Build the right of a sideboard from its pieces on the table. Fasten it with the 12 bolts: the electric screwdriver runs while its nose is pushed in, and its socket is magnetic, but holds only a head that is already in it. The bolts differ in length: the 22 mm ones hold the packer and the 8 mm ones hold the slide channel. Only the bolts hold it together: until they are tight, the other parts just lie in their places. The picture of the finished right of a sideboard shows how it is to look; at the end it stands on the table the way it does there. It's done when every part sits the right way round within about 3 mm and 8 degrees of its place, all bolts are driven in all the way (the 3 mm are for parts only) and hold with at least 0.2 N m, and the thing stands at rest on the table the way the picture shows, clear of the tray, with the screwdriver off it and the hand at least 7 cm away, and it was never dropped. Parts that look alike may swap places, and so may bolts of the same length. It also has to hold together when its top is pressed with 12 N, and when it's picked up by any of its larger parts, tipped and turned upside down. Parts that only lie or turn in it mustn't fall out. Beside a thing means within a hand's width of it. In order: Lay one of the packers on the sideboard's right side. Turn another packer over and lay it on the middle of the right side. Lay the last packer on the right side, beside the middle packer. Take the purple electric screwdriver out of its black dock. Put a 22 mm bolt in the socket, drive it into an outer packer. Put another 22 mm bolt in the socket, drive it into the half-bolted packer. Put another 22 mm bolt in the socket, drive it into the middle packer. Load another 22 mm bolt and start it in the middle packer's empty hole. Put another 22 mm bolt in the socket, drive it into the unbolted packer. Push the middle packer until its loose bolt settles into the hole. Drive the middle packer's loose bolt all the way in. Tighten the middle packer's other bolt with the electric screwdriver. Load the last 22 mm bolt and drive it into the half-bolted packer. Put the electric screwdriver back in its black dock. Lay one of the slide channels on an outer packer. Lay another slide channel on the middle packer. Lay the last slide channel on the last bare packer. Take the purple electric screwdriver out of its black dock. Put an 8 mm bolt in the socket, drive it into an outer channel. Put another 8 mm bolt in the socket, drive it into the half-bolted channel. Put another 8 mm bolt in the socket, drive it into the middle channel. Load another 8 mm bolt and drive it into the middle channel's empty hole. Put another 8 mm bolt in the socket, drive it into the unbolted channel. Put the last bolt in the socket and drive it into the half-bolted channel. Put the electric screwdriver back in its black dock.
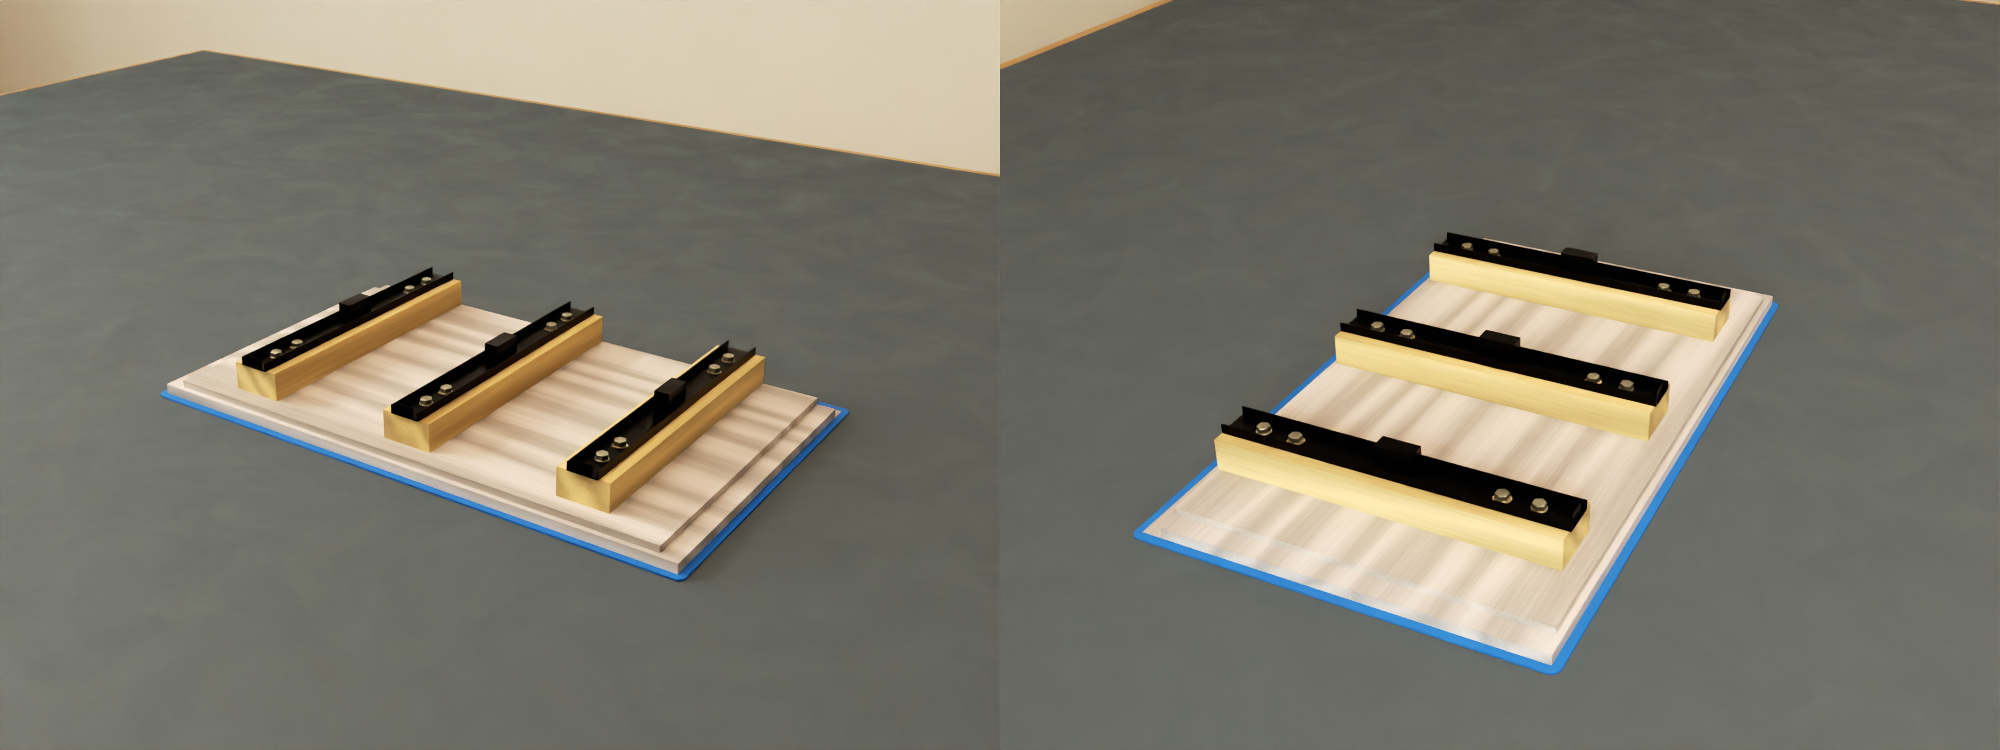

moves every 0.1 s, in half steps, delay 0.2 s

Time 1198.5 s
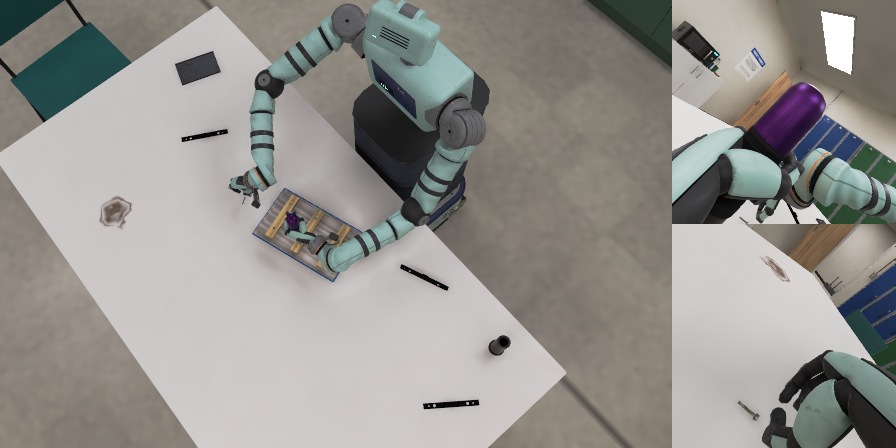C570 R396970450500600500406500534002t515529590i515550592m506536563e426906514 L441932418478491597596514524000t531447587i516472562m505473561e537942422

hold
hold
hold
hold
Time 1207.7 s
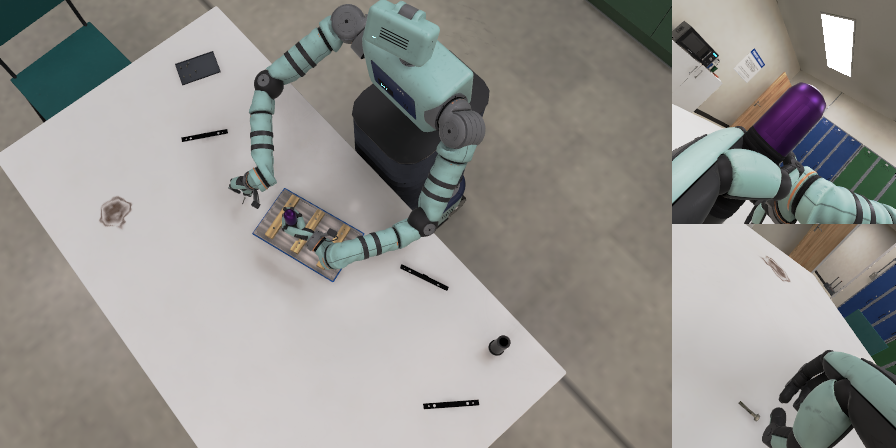C570 R396970450500600500406500534002t515529590i515550592m506536563e426906515 L441921418478490597596513524000t531447587i516472562m504473561e543934409

hold
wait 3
L502496503
hold
hold
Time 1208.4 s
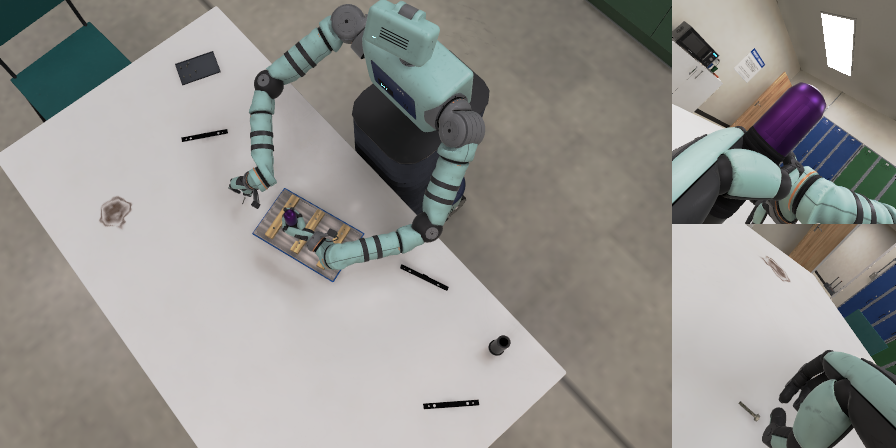C570 R396970450500600500406500534002t515529590i515550592m506536563e426906515 L441922418478490597596513523000t531447587i516472562m505473561e544931406

hold
hold
Li502490480
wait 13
L505490509
L511486519498496501500
L525494544497490499500e535536521
L538502568499484498500
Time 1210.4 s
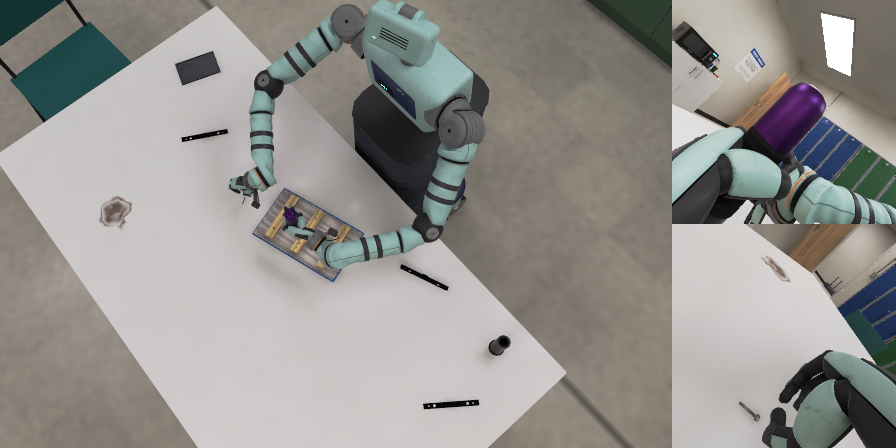C570 R396970450500600500406500534002t515529590i515550592m506536563e426906515 L442921419476490597596513525000t531447587i516472562m505473561e546932406

L546506577500482500500
L547508575499484503500m501490485
L533516555498488501500
L518524531500494500500
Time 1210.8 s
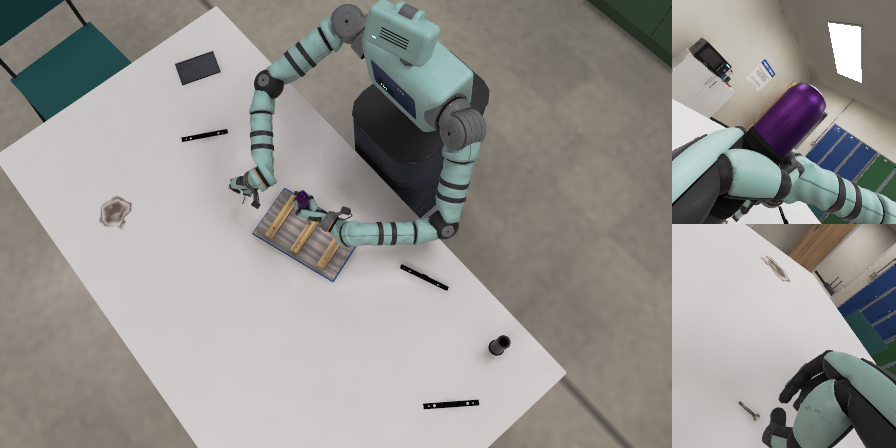C570 R396970450500600500406500534002t515529590i515550592m506536563e426906515 L450923435464490593592513537000t531447587i516472562m505473561e561942412

L506524515500498500500
L501516506
L502508503
Lm500490486
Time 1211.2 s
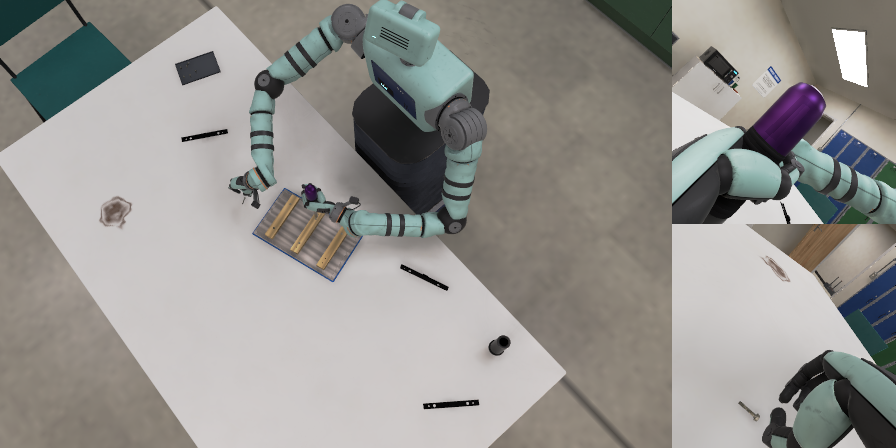C570 R396970450500600500406500534002t515529590i515550592m506536563e426906514 L452928439461490591591513540000t531447587i516472562m505473561e565946417

L501496502
Lt498489493
hold
Lm499490486
Li501490481
hold
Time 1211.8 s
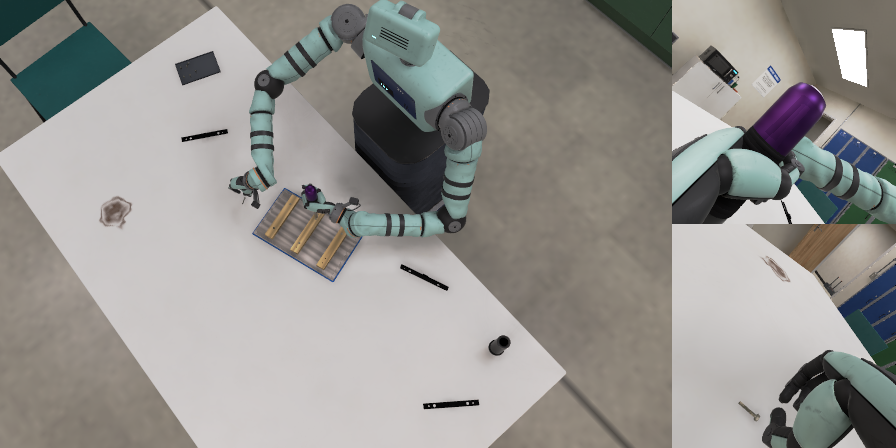C570 R396970450500600500406500534002t515529590i515550592m506536563e426906514 L452929439461490592591513540000t531447587i516472562m504473561e564946417

hold
hold
hold
hold
hold
Lm500490486
hold
hold
hold
hold
Lm501490486
hold
hold
hold
Li502490481
hold
Lm500490486
hold
hold
hold
Lm499490486
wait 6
Lm500490486
hold
hold
hold
hold
Li501490480
hold
Lt497489493
hold
hold
hold
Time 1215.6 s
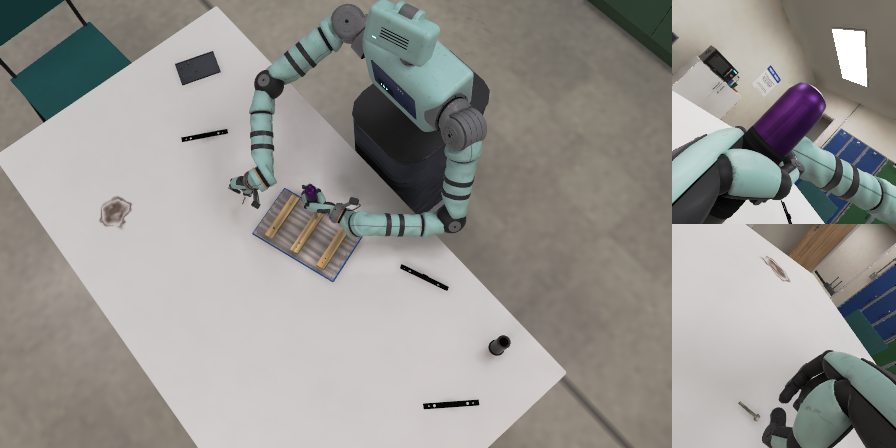C570 R396970450500600500406500534002t515529590i515550592m506536563e426906514 L452929439461490592591513540000t531447587i516472562m504473561e564946417

hold
Lm501490486
hold
hold
hold
Lm500490486
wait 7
Lm499490486
hold
hold
hold
hold
Lm500490486
hold
hold
L498498501
L496502498
L496500498i502490481
hold
Lm501490486
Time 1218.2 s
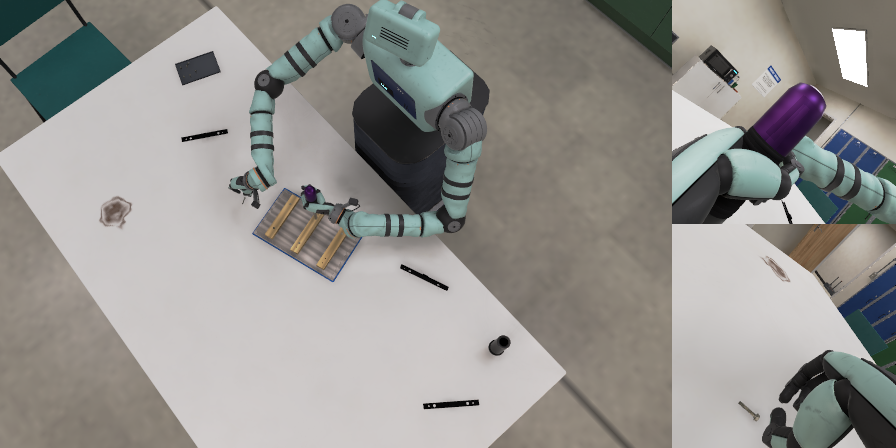C570 R396970450500600500406500534002t515529590i515550592m506536563e426906514 L452929438461490592591513540000t531447587i516472562m504473561e564946418

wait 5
Lm500490486
hold
hold
hold
hold
Lm499490486
hold
hold
hold
hold
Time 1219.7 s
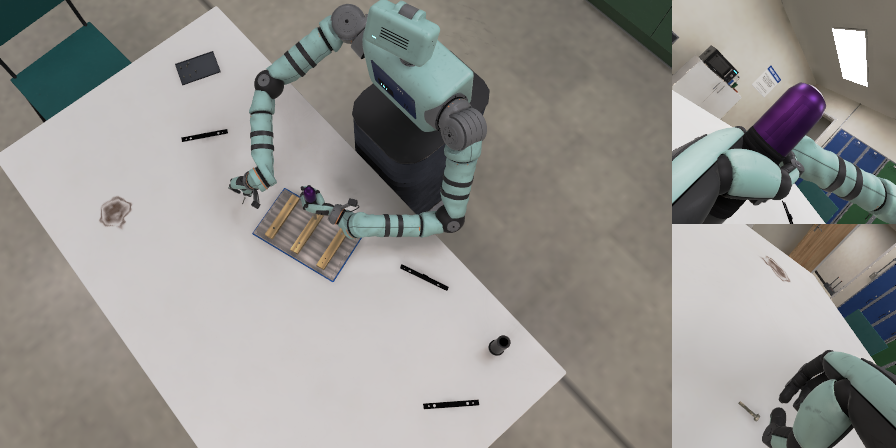C570 R396970450500600500406500534002t515529590i515550592m506536563e426906514 L452930438461490592591513540000t531447587i516472562m505473561e563946418

hold
Lm500490486
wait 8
Lm501490486
hold
hold
Li501490480
hold
Lm500490486
hold
hold
hold
L501496502
hold
L501496502m499490486
hold
hold
hold
hold
hold
Lm500490486
hold
hold
hold
hold
Lm501490486
hold
hold
hold
Li502490481
hold
hold
Lt498490493m500490486
hold
hold
hold
hold
Lm499490486
hold
hold
hold
hold
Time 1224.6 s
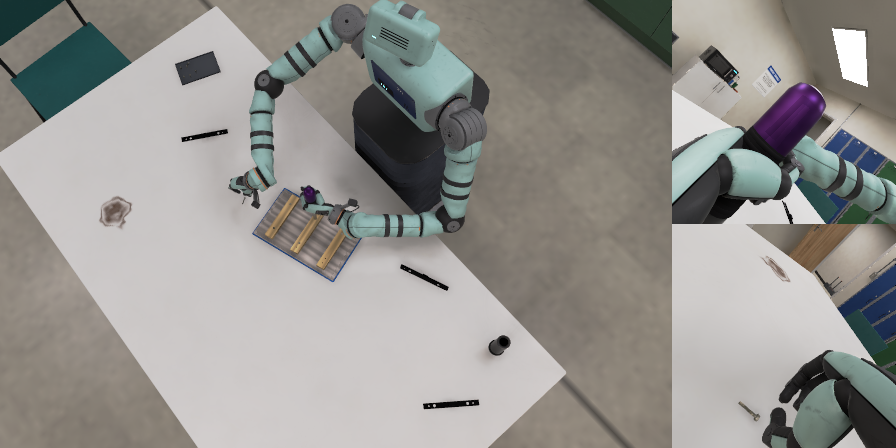C570 R396970450500600500406500534002t515529590i515550592m506536563e426906514 L451930438461490592591513540000t531447586i516472562m504473561e563946418

hold
hold
hold
hold
Lm500490486
hold
hold
hold
L504496502
hold
hold
L501496502i501490480m501490486
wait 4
Lt497490494
Lm500490486
hold
hold
hold
Lm499490486
hold
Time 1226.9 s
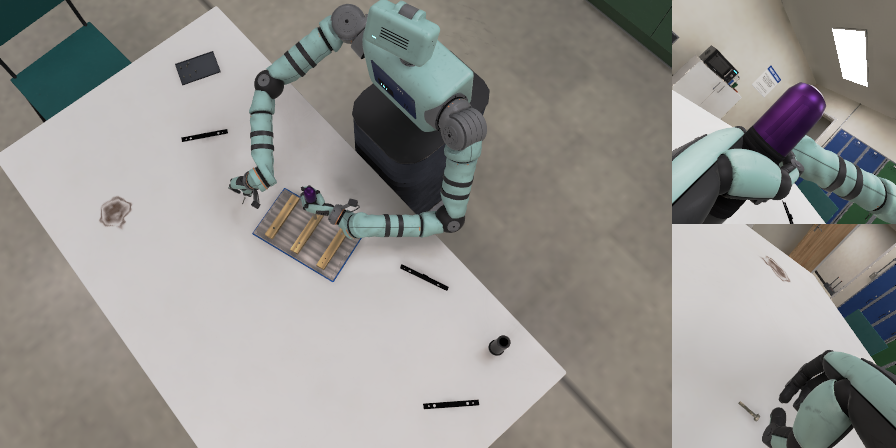C570 R396970450500600500406500534002t515529590i515550592m506536563e426906514 L452930438461490592591513540000t530447586i516472562m505473561e564946418

hold
hold
hold
hold
hold
Lm500490486
hold
hold
Lm501490486
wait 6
Li502490481
L502498503
L502502503m500490486
L501504502
L501504502500500500500t498490493
L501504502
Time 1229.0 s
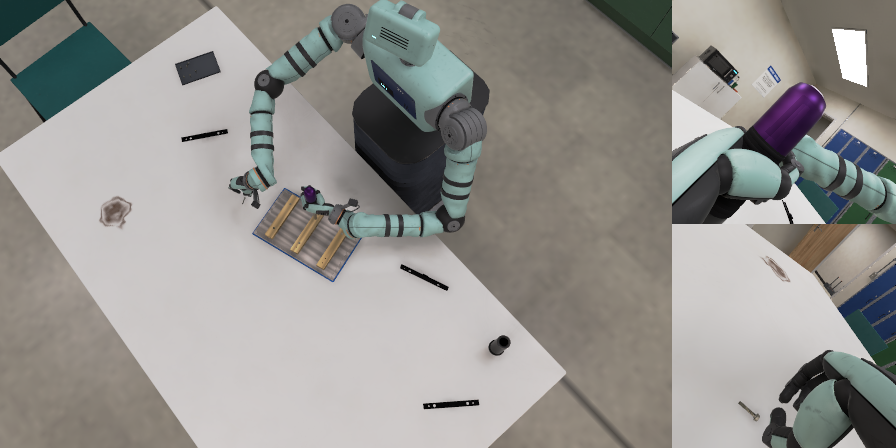C570 R396970450500600500406500534002t515529590i515550592m506536563e426906514 L452930438461490592591513540000t531447586i516472562m505473561e564947418

Lm499490486
L501500502503500501500
L501500502
L501502502
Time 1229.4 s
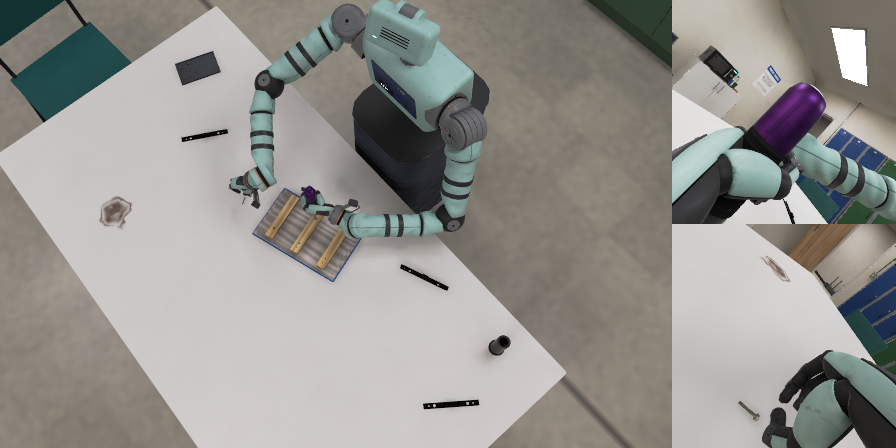C570 R396970450500600500406500534002t515529590i515550592m506536563e426906514 L452931438461490592591513540000t531446586i516472562m505473561e563947419

hold
hold
L501502502
hold
